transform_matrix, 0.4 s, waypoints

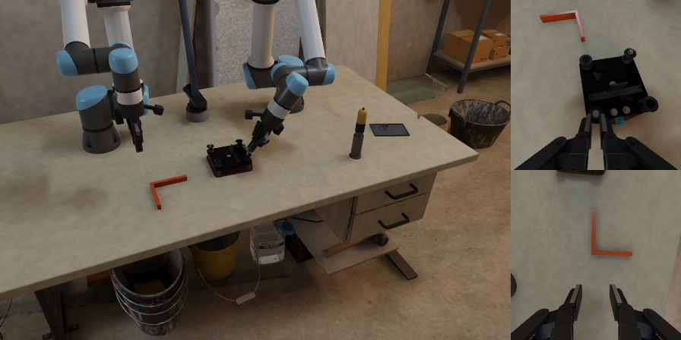R 431 -326 961, 0 0 -100, 100 0 0, 40. L 450 71 862, -15 -51 -85, -97 26 1, 11. Camera 1672 -469 1715, -74 33 -59, 40 91 1
right matrix: -0.001 1.000 -0.002 0.431 1.000 0.001 -0.002 -0.326 -0.002 -0.002 -1.000 0.961; gripper: 0.040
left matrix: -0.212 -0.966 -0.146 0.450 -0.821 0.257 -0.510 0.071 0.530 0.012 -0.848 0.862; gripper: 0.011

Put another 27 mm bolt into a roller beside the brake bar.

left matrix: -0.212 -0.966 -0.147 0.450 -0.821 0.258 -0.510 0.070 0.530 0.012 -0.848 0.858; gripper: 0.000
